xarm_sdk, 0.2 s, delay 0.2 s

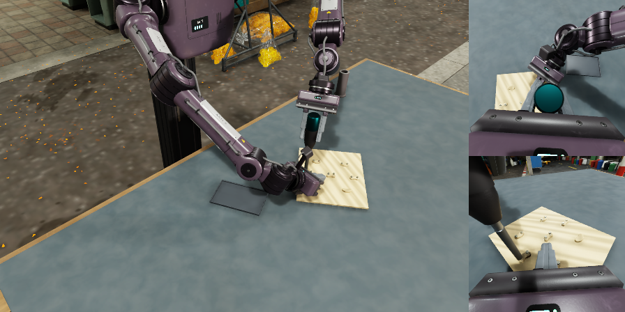R 650 -13 22, 10 88 -47, 99 -11 1, 0. L 602 -26 157, 26 -51 -82, -89 -45 0, 35. Base. Camera 1070 -746 772, -57 52 -64, 68 73 -1
right.set_servo_cartesian([650.0, -12.6, 21.6, 179.0, -61.9, 84.6])
right.set_gripper_position(0)
left.set_servo_cartesian([601.7, -26.0, 156.7, -179.9, -34.9, -63.1])
left.set_gripper_position(268)
base.move(0.0, 0.0, 0.0)

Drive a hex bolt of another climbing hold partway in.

right.set_servo_cartesian([648.1, -13.0, 14.7, 179.8, -61.1, 83.8])
left.set_servo_cartesian([602.6, -25.9, 148.9, -180.1, -34.9, -63.0])
left.set_gripper_position(0)
